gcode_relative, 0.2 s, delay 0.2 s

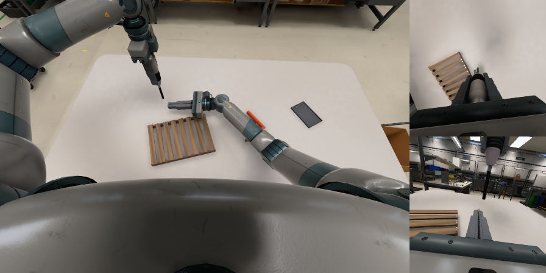R 571 186 85, 2 99 -13, 100 -2 0, 2. L 584 214 255, -1 1 -100, 100 -3 -1, 36. Base. Camera 118 3 707, 42 1 -91, 2 -100 0

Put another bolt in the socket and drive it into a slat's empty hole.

T1 G91 G1 X0.2 Y1.2 Z1.0 A0.0 B0.0 C0.0 S4.4
T2 G91 G1 X0.0 Y0.0 Z0.0 A0.0 B0.0 C0.0 S0.4
